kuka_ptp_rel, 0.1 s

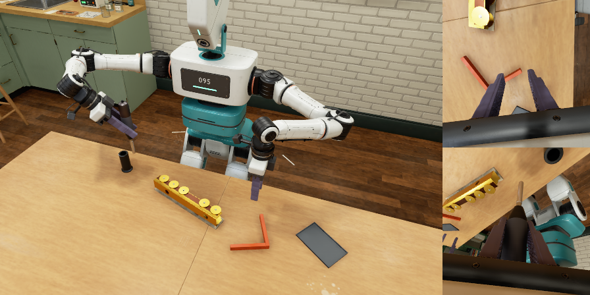R joints 104 60 -94 97 -44 93 97, 378 -198 238, -34 52 -78, -83 -56 -1, 37. L joints 80 62 -69 111 -90 103 -41, 421 299 145, 0 0 -100, -100 0 0, 45. Torso joints 292. Base. Camera 1102 401 895, -73 -25 -64, -34 94 2

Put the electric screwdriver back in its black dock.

R: PTP_REL {A1 -0.53, A2 2.83, A3 0.03, A4 0.18, A5 -0.74, A6 1.82, A7 -2.42}
R: GRIP(26.8)
L: PTP_REL {A1 0.02, A2 0.03, A3 0.02, A4 0.09, A5 0.02, A6 0.02, A7 0.06}
